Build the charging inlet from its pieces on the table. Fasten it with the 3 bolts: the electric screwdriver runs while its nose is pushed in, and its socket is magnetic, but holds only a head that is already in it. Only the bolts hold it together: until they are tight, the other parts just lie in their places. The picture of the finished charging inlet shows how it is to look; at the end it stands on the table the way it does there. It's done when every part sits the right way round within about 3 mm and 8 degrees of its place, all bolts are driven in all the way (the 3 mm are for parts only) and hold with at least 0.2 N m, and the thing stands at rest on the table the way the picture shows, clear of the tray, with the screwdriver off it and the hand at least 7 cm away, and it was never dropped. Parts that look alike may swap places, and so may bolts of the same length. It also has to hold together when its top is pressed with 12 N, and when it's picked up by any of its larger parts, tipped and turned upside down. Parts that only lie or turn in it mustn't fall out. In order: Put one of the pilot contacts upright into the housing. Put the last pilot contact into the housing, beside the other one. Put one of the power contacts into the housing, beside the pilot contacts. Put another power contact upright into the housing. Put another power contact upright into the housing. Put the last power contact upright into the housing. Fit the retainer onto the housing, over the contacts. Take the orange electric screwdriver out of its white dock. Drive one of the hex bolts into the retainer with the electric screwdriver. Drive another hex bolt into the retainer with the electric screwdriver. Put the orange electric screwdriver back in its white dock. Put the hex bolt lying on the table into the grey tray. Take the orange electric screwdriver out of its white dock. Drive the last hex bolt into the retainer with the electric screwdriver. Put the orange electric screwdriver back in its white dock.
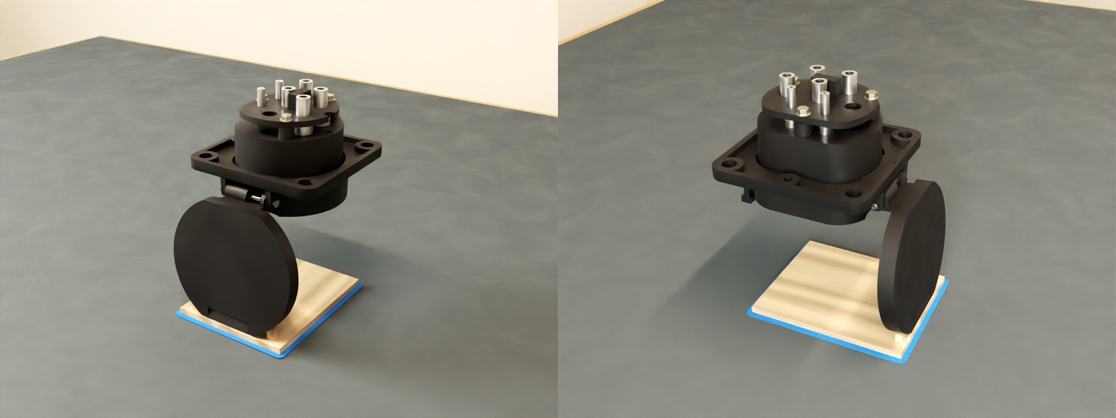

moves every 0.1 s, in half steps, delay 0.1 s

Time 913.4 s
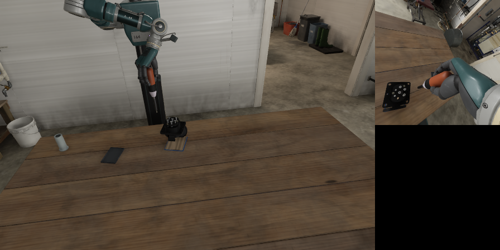C534 R455598488502600500442501418026t515524624i523565625m506565626r490543556l478542551e393519505

R550508525500466498500
R548518525500472500500
R542524520500480500500e534512501
R535526515500486500500m499484492
R523522510
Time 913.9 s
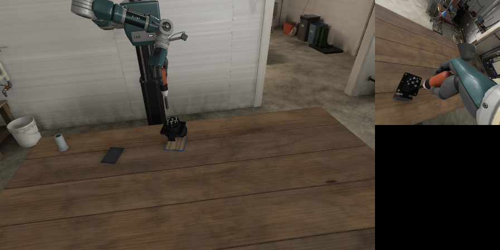C534 R467602493502600501465502406026t515524624i523565625m506565626r490543556l478542551e400522505

R513518507
R506510505498500498500m500484493
hold
hold
hold
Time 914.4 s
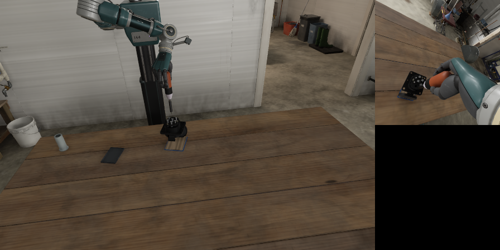C534 R469606494503600500467501406026t515524624i523565625m506564625r490543556l478542551e402524504

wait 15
Rt502531489
hold
R500498502500500502500
R498502502
R498506500500500502500
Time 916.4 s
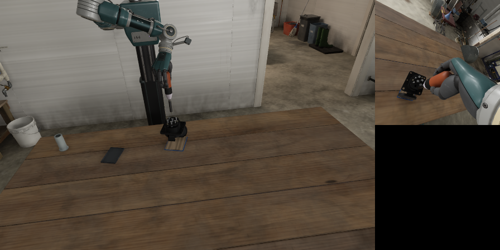C534 R469606494502600500467501406026t515524624i523565625m506564625r490543556l478542551e402524504

R496510500500500504500
R496512500
R498512502
R500508504
hold
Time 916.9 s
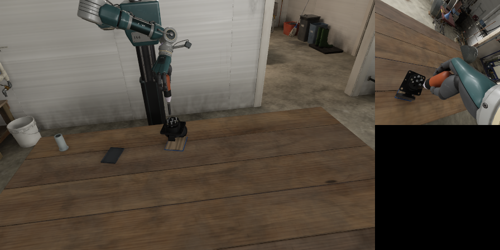C534 R468610493500600500466500406026t515524624i523565625m506564625r490543556l478542551e403526504

hold
hold
hold
hold
hold
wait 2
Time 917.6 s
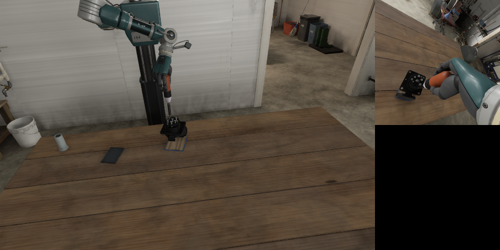C534 R468610493500600500467500406026t515524624i523565625m506564625r490543556l478542551e403526504

hold
hold
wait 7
Rt501531489
R502498502
R502500502
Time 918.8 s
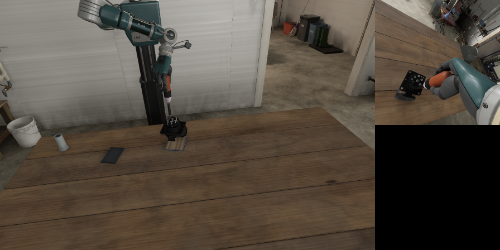C534 R468610493500600500467500406026t514524624i523565625m506565625r490543556l478542551e403526504

R502502502t503531489
R500502502m500484493
R500502502
R502502502
R502502502
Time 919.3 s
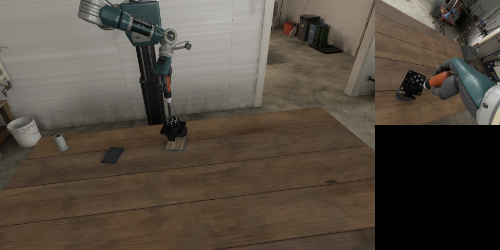C534 R468611493500600500467500406026t514524624i523565625m507565625r490543556l478542551e403527504

R500502502
R500502502
R500504502
Rt504532489
R502502504
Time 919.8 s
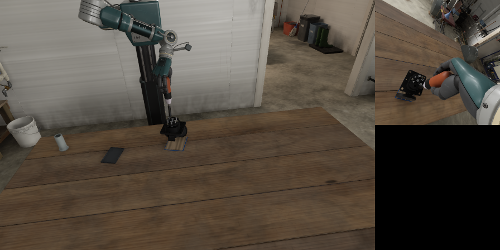C534 R468612493500600500467500406026t514524624i523565625m507565625r490543556l478542551e404528504

R502502504
R500502502
R500502500
hold
R500498502
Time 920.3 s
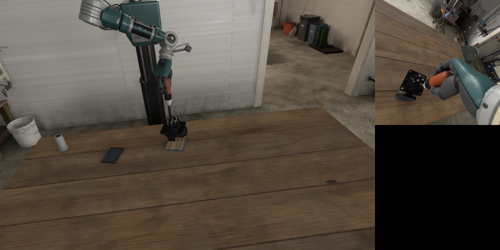C534 R468613493500600500467500406026t514524624i523565625m507565625r490543556l478542551e404528504

hold
R502498502t504532489
hold
hold
hold
hold
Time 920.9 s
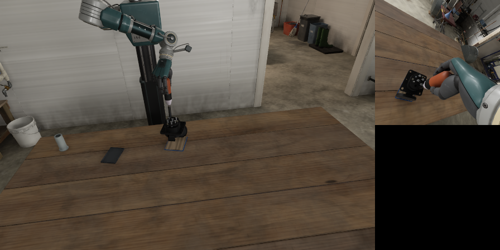C534 R468613493500600500467500406026t515524624i523565625m507565625r490543556l478542551e404528504

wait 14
R502502504
R502504504
R500506502
hold
R500506502
hold
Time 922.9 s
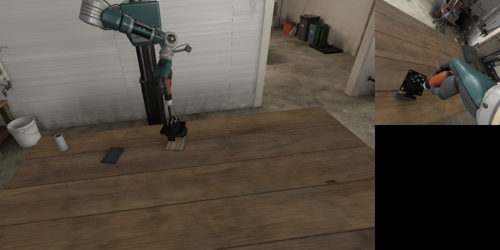C534 R468614493500600500467500406026t515524624i523565625m507564625r490543556l478542551e404529503

R502506504500502500500
hold
hold
hold
hold
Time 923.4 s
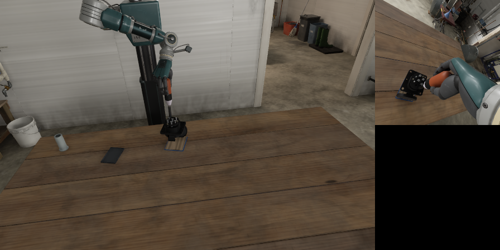C534 R468614493500600500466500406026t515524624i523565625m507564625r490543556l478542551e404529503

R500506504
hold
hold
hold
hold
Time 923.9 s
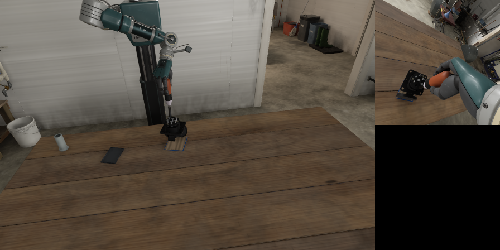C534 R468614493500600500466500406026t515524624i523565625m507564625r490543556l478542551e404529503

hold
R500504502500502502500
hold
R500506504
R500504504500500500500
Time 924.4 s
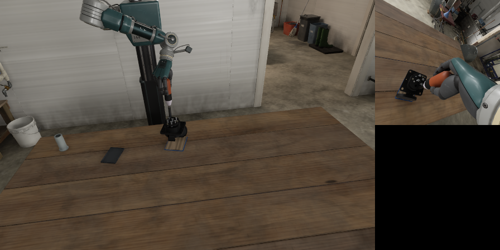C534 R468614493500600500465500406026t515524624i523565625m507564625r490543556l478542551e405529503

hold
R500504502m499485494
hold
hold
Rt504532489
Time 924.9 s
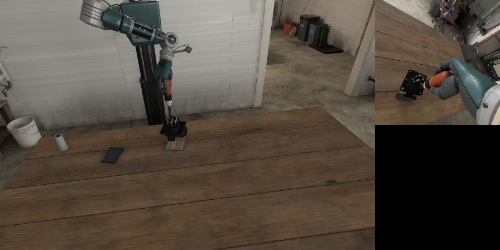C534 R468614493500600500465500406026t515524624i523565625m507564625r490543556l478542551e404529503

R500506502500502500500
hold
hold
hold
hold
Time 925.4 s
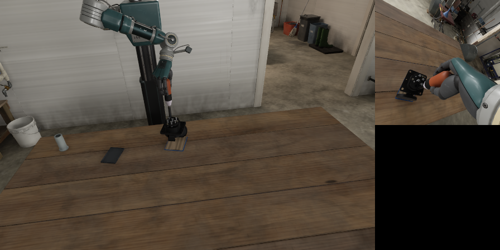C534 R468614493500600500464500407026t515524624i523565625m507564625r490543556l478542551e404530503

hold
hold
Rt503532489
hold
R502506502
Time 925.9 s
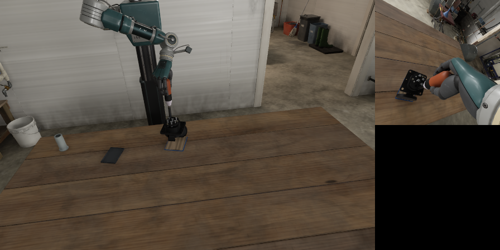C534 R468614493500600500464500407026t516524624i523565625m507564625r490543556l478542551e404530503

hold
R500506504
R500506504500502500500
hold
hold
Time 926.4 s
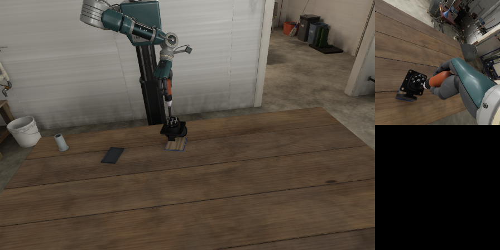C534 R468615493500600500463500407026t515524624i523565625m507564625r490543556l478542551e405530503

hold
R500506502
hold
hold
hold
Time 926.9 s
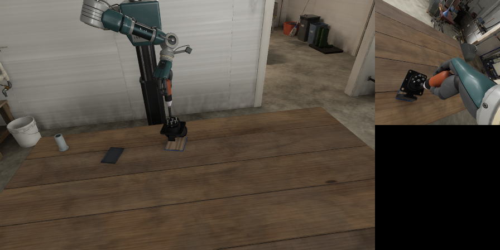C534 R468615493500600500463500407026t515524624i523565625m507564625r490543556l478542551e405530503

R500506504500502502500
hold
hold
R500506502
hold
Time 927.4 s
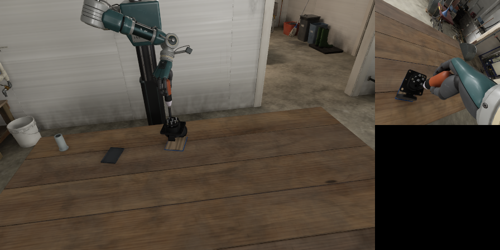C534 R468615493500600500462500407026t515524624i523565625m507564625r490543556l478542551e405530503

Rt508532489i498484494m498483493
Rt512532489
R498504504500502500500t515532490
R502498502500500500500
Rt514532489
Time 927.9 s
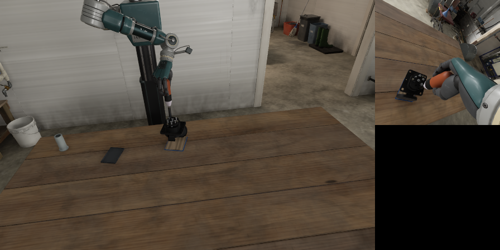C534 R468615493500600500463500407025t511524624i525564625m505564626r490544556l478542551e405530503

Rt507532489i496483494m500486494
Rt503533489m500488494
hold
Rt500532488
Rt500532489
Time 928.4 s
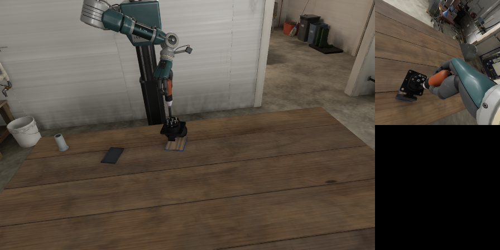C534 R468615493500600500463500407025t519524625i524566625m505562625r490544556l478542551e405530503

hold
hold
hold
Rt500532489m501487494
hold
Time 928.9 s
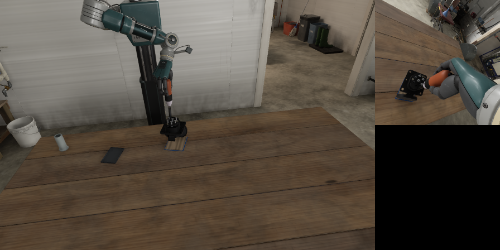C534 R468615493500600500463500407025t517524624i523566625m505563625r490544556l478542551e405530503

hold
hold
hold
Rt500531489
hold
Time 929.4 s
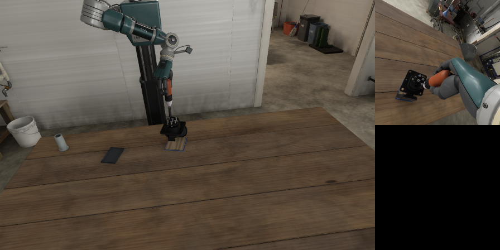C534 R468615493500600500463500407026t516524624i524566625m506563625r490544556l478542551e405530503

hold
hold
hold
hold
hold
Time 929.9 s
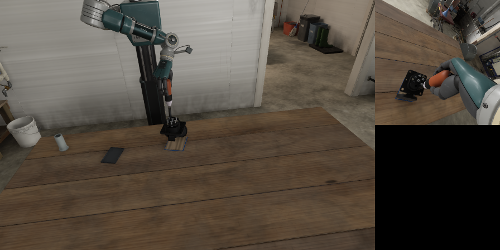C534 R468615493500600500463500407026t515524624i524566625m506564625r490544556l478542551e405530503

hold
hold
hold
hold
hold
hold
hold
hold
Rt503531489
hold
hold
hold
Ri497481493
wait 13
R500500504
R497500506
R497500508
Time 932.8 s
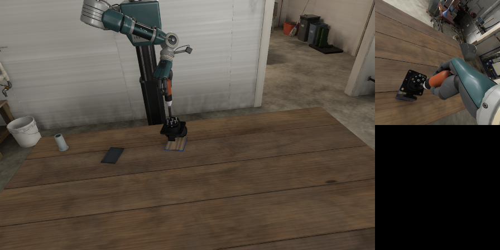C534 R468615493500600500463500407026t514524624i523565625m506564625r490544556l478542551e405530503

R497502508t503529491i498483494m500488495
Rt501513497i499492498m500494498
Rt500499500i500501500m500501500
hold
Rt500499500i499502500m500502500
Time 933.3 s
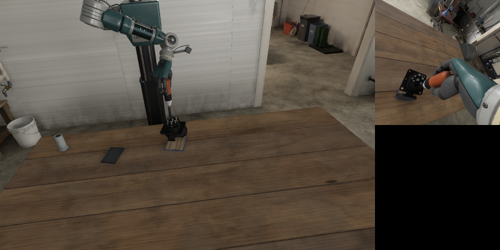C534 R468615494500600500463500407030t514522625i524567625m506565626r490544556l478542551e404530503

Rt500499500i499502500m500502500
Rt500497500i500504500m500504500
Rt500496500i500506500m500509500r500498503l500498504
Rt500498500i500504500m500507500r500499503l500499503
Rt500501500i500502500m500504500r500498506l501498506
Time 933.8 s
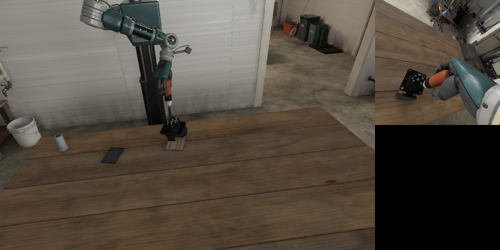C534 R468615494500600500463500407040t514518624i523573625m506573626r490542558l478540553e405530503

Rr500499503l500499503
R502500502l500500503
R502500500r500500502l500500502
R504500500
R504498500r500500502
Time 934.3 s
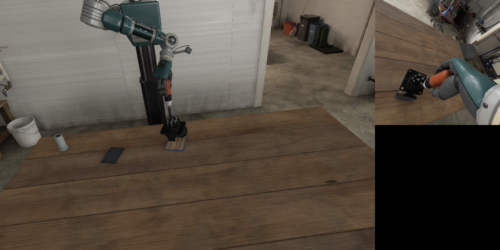C534 R468615494500600500463500407039t515520624i523573625m506574626r490541563l478540558e405530503

R504498502r500500502l501500501
Rr500500502
R502500502t500502500i500499500m500498500r500499502l501500501
Rt500506500i500495500m500495500
Rm500495500
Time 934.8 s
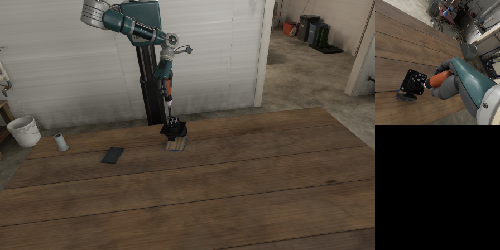C534 R468615494500600500463500407035t515522625i523572626m506572626r490540566l479539559e405530503

Rt500505500i500495500m500495500
Rt501500500i500499500m500494500
Rt501508498i500496499m500496498
Rt502521494i499491497m500492496r500500497l500500498
Rt503532489i498486496m500488495
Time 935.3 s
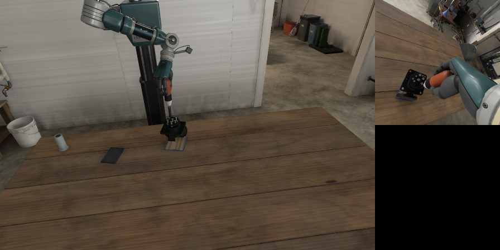C534 R468615494500600500463500407028t515525624i524568625m506568625r490540565l479539559e405530503

Rt503531489i498485496m500487495r500500497l500500497
Rm500486495r500500497
Rt502530489i498484495m500485494l501500498
Rr500500497l501501498
Rr500500497l500501498
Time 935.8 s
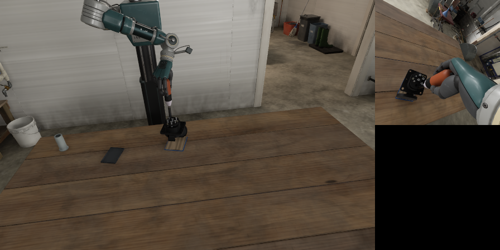C534 R468615494500600500463500407026t515526624i524568625m507568625r490540561l479540555e405530503

Rl500500498
Rr500501497l500500498
Rl500501498
hold
Rr500501499l500501499
R500502502l500501499
R500504502r499501499
Rr499501499e496516496
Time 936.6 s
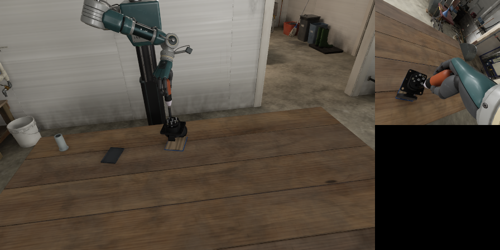C534 R468615494500600500463500407026t515526624i524568625m507568625r490542556l478542551e405530503

R500506502r500502499
Re492524495
Rr500501500
R500504504500502500500
Rm499485494
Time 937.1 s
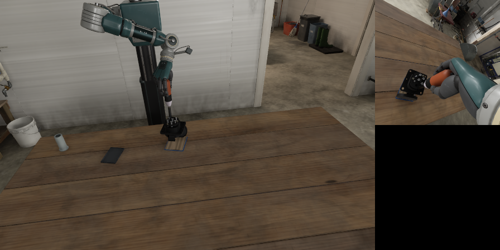C534 R468616494500600500463500407026t512526624i524567625m507568625r490543556l478542551e404534503

Rt506530489
R500504502
hold
hold
R500504502500502502500t509530489i498486496
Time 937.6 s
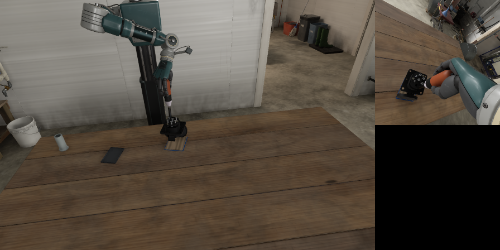C534 R468616494500600500463500407026t509527624i524566625m507569625r490543556l478542551e404534502

hold
Rt512530489
R498504502
R500500502500500500500t514530489
hold
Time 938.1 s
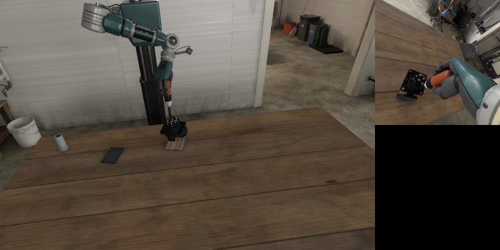C534 R469616494500600500463500407025t508527623i525565625m507568625r490543556l478542551e404534503

Rt512531489
Rt505530489i496483495
Rt502530489m499487495
Rt500530489
Rm500488495
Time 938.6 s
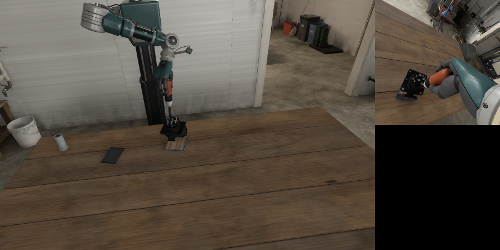C534 R468615494500600500462500407026t520527624i524568625m505566625r490543556l478542551e404534503

hold
Rt499530489
hold
hold
Rt499530489
